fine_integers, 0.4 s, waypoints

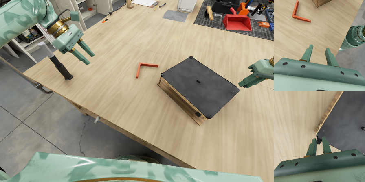R 510 -467 884, 2 12 -99, 7 99 12, 20. L 530 253 966, -4 -49 -87, -100 7 0, 42. Base. Camera 171 6 1278, 54 5 -84, 9 -100 0
51017,-46699,88353,1042,31167,1948,1956,52965,25299,96577,18535,-19915,4875,4247,0,0,0

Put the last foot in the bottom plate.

50892,-46965,85642,1016,30993,1702,1701,52946,25291,96585,18535,-19917,4875,4247,0,-1,0
